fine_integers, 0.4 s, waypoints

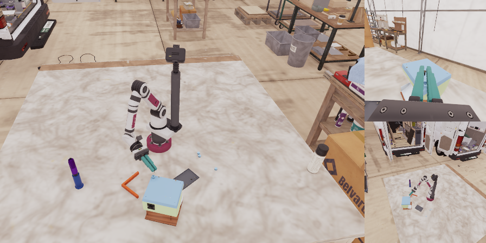R 360 258 255, 28 95 -15, 96 -27 3, 6. Camera 1042 869 1292, -65 -43 -63, -57 82 3
35992,25779,25457,-15316,-11888,-13423,620

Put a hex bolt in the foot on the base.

36219,25457,24489,-15748,-11352,-13315,13
